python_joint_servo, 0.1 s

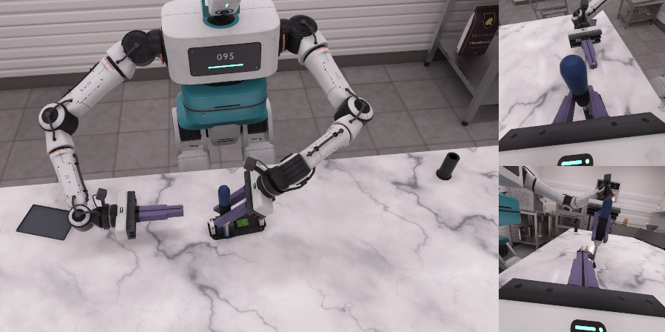R joints 43 57 -65 75 -17 74 -111, 455 -178 838, 1 100 -7, 100 -1 0, 2. L joints 72 21 -69 77 103 -68 -47, 512 -70 873, -9 -71 -70, -100 9 3, 30. Torso joints 275. Base. Camera 1164 -101 1821, -65 11 -76, 16 99 0
right.servo_j([0.754, 0.999, -1.135, 1.303, -0.302, 1.284, -1.934])
right.gripper.move(0.002)
left.servo_j([1.249, 0.359, -1.202, 1.337, 1.803, -1.187, -0.825])
left.gripper.move(0.030)
torso.move(0.275)
base.move(0.000, 0.000, 0.000)

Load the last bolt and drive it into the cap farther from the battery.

right.servo_j([0.751, 0.998, -1.135, 1.301, -0.302, 1.284, -1.939])
right.gripper.move(0.000)
left.servo_j([1.313, 0.349, -1.191, 1.313, 1.834, -1.224, -0.810])
left.gripper.move(0.000)
torso.move(0.277)
